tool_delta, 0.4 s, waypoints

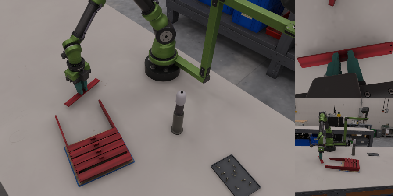R -281 868 869, 0 100 0, -58 0 -81, 17. Camera 910, 0 73 68, 100 0 0

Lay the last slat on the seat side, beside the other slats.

R543535447500501512483
